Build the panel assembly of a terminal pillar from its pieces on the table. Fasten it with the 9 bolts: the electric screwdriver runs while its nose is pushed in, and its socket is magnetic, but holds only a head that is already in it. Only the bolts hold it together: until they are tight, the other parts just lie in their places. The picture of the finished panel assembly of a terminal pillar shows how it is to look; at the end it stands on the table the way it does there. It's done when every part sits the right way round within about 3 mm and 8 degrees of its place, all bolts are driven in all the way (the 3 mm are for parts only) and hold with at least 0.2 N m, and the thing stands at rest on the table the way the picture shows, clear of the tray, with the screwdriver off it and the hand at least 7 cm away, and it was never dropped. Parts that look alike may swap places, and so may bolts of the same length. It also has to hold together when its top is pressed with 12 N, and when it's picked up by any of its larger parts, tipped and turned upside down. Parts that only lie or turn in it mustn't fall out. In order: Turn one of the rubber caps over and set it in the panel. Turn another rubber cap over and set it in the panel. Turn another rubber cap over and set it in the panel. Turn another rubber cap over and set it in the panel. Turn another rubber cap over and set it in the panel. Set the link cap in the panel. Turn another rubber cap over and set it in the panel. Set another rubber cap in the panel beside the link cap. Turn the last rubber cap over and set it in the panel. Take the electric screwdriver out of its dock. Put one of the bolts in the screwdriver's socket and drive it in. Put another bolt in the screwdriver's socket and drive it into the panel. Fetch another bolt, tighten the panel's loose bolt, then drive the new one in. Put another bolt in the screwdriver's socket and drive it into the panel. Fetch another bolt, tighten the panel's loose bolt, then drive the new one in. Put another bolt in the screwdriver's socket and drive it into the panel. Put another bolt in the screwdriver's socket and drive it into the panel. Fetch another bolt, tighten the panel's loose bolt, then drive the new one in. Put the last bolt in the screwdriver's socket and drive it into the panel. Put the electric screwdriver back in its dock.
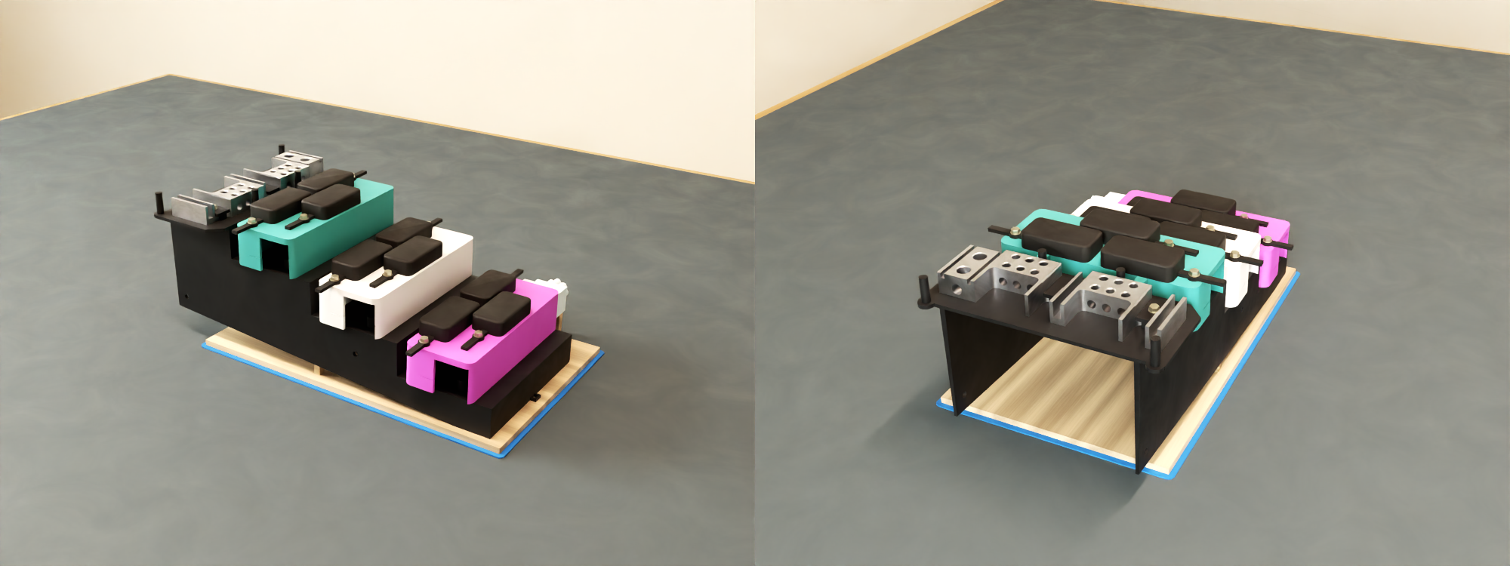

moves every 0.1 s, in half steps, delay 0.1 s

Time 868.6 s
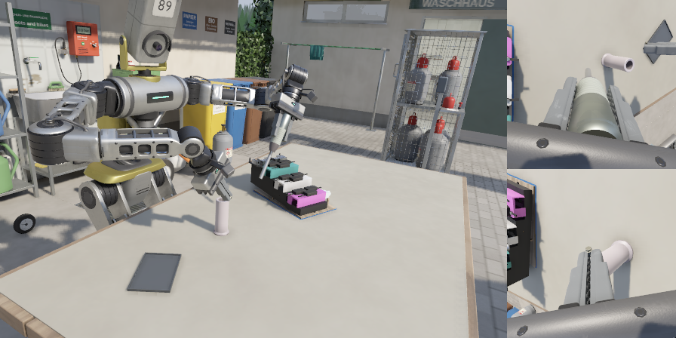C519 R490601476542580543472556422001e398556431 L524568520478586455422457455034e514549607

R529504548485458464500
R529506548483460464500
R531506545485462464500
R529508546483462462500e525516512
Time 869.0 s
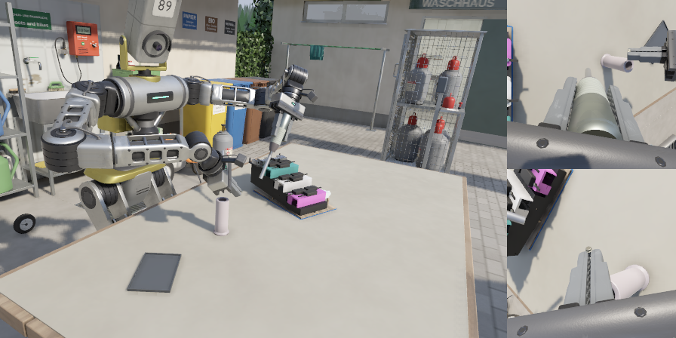C519 R497602487548573549513549414001e403561433 L524568520478586454422456455034e514549607

R529510550483462460500
R529510550483462460500
R529510546481466461500
R526512544481468463500
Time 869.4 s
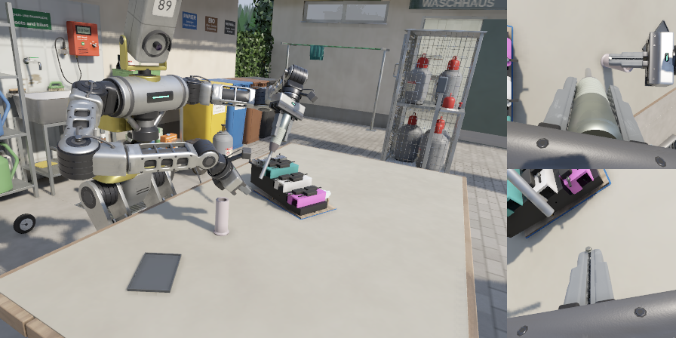C519 R503604497554564555550528418001e408565436 L524568520478586454422456455034e514549607

R522512541484472466500
R520510533487478472500
R515506524490486479500
R509504515494492487500
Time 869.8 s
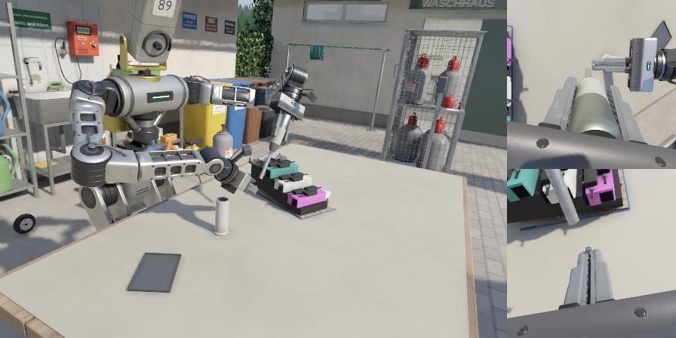C519 R508607506557558558569505428001e413570440 L524568520478586454422456455034e514549607

R503500508497496494500
hold
hold
hold
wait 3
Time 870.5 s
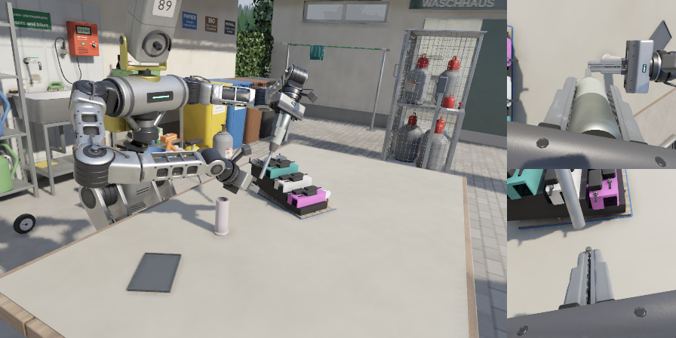C519 R509607507558557559571501429001e414571441 L524568520478586454422456455034e514549607

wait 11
R500500500 L498500500
L497504496
L497508494
L494512491
L492516489
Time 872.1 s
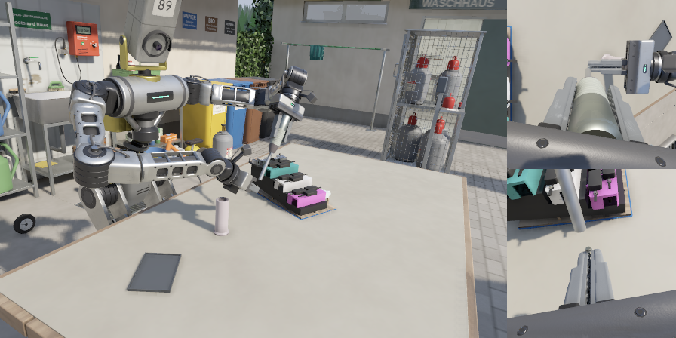C519 R509607507558557559571501429001e414571441 L524569519478586454422456455034e514549607

L494514491
L497508494
L498506498
L498504498
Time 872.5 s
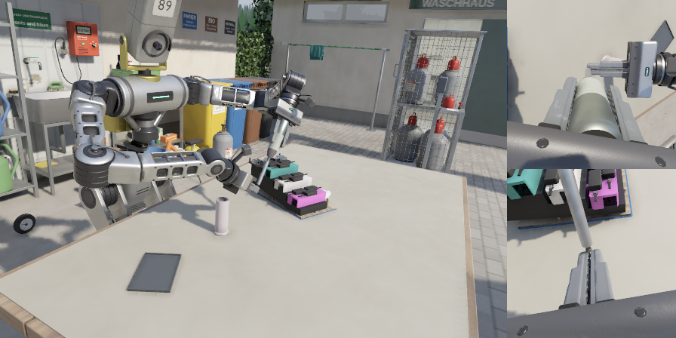C519 R509607507558557559571501429001e414571441 L522572517478586454422456455034e514551606

L497506496
R500498500 L495510495
L495512495
L493512495
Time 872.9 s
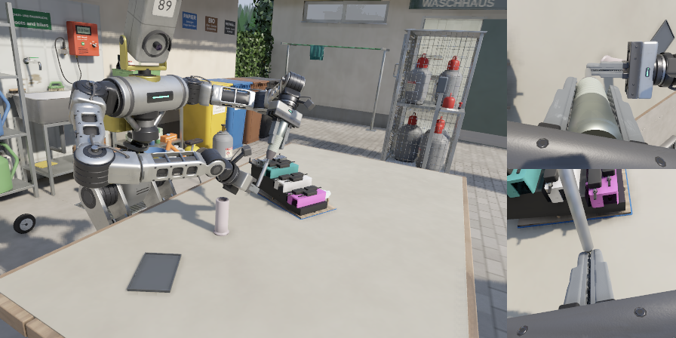C519 R509608507558557558571501429001e414572441 L522573517478586454422456455034e513552606

L495512497
L495510497
L496508499
L494506499
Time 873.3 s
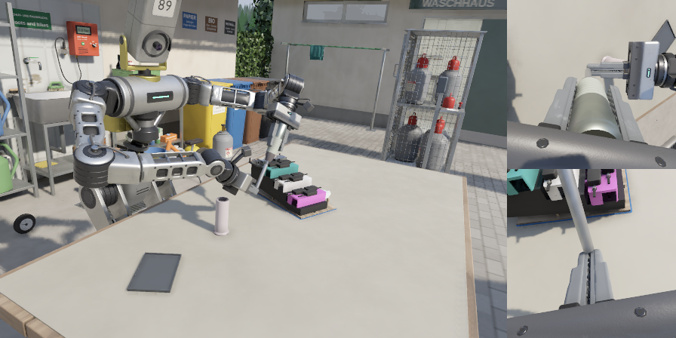C519 R509608506557558558571501429001e414571441 L521575516478586454422456455034e513552606

hold
L496504499
L495504497
L497502496
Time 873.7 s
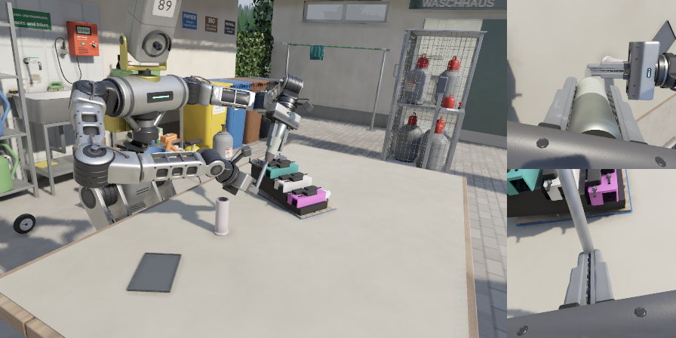C519 R509608507557558558571501429001e414571441 L521575516479586454422456455034e513552607

L500494500
L503488506
L501492506
hold
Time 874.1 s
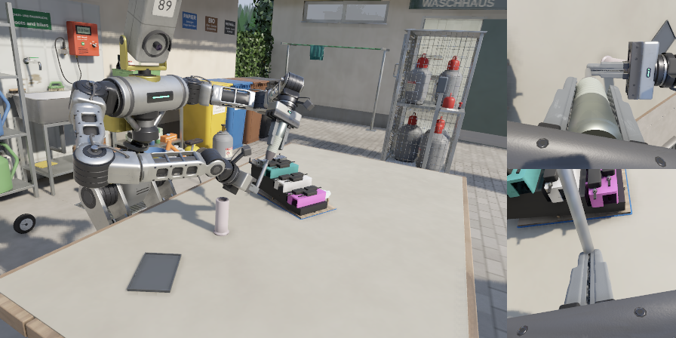C519 R509607507558557558571501429001e414571441 L522574517478586454422457455034e513552606

hold
hold
hold
hold
hold
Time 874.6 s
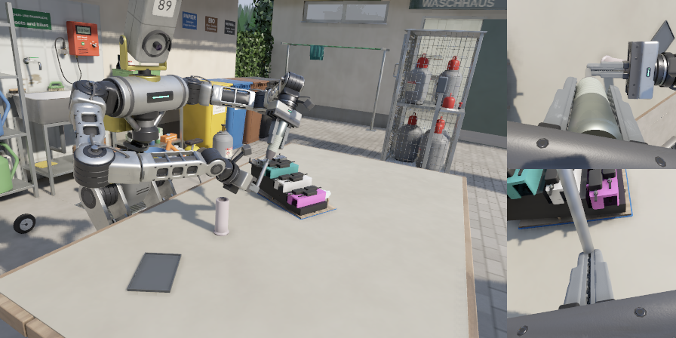C519 R509607507558557559571501429001e414571441 L522573517478586454422456455034e513552607

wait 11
R500500500500500500515
R500500500500500500511
L502496500
R493496495 L505486503
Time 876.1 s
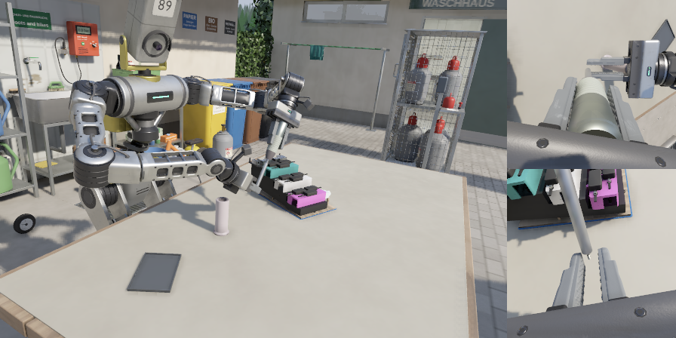C519 R509607507558557559571501429015e414571441 L522574517478586454422456455034e513552607

R488492490 L508476509
R483490487499504504500 L504476511502500498500
R480490479499508508504 L501482518504500497500
R468484467499514516500 L498484535505500495500
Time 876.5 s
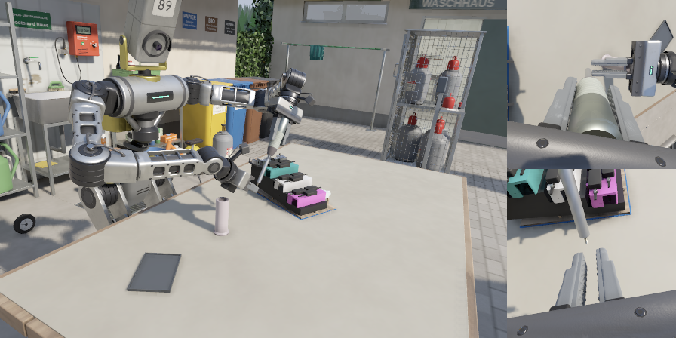C519 R507605505558558558570502428012e412570439 L523570519478587455422457455034e514550607

R455476455498520525504 L494482554508500490500
R447468443497526529500 L489484573512500488500
R441464434498532533504e452448472 L485486586514500485500
R432464431496536533500 L480486593516500485500
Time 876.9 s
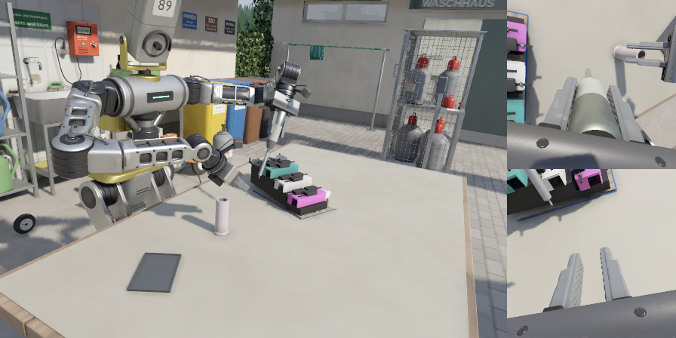C519 R498600495555568548557511419021e404563434 L521567530485591460419465452034e512547615

R427466432496536531504 L477488598518500485500
R427468432495538529500 L480486599519502482500
R429470432495540527504 L482486599517500483500
R430468429492540524500 L482492593516500485500
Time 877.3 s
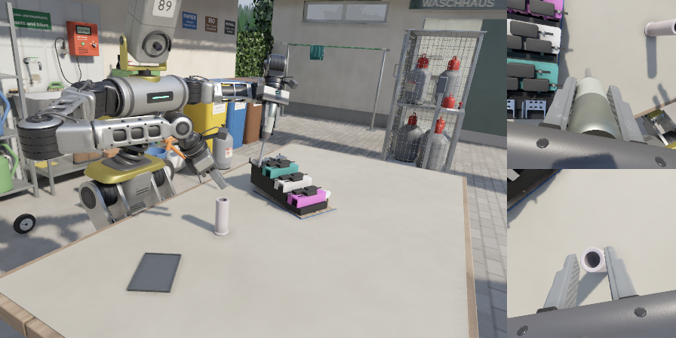C519 R483593480549581531529519406029e392553430 L517564551497596472416483449034e508544630

R430468427492542522504 L485500582516500487500
R432468427492544522500 L489506563512500490500
R434466429491544520504 L494512546509500492500
R432464431491544516500 L497516527
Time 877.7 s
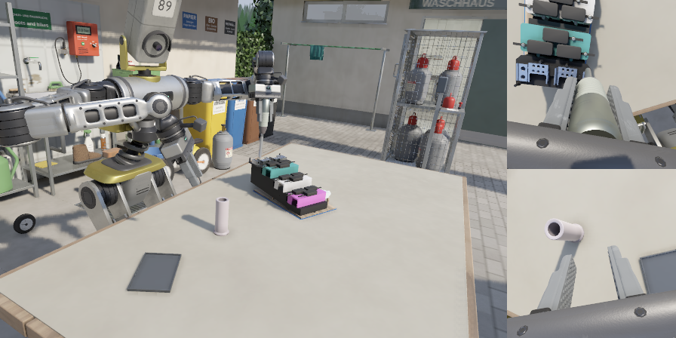C519 R467586464542590511494515401037e379547429 L514564569507598482415497448034e501543642

R433462433488542514503e454476506 L498514511502500500500
R440464440488538510500
R450470448489534508500
R463480462493524505500
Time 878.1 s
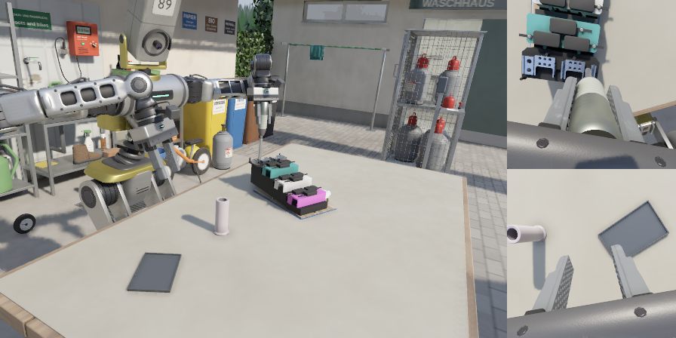C519 R453577450533594492462505407044e369542430 L513567572509598485415500448034e498543646

R475486476496516503500
R488492488
R495498497498502500504
hold
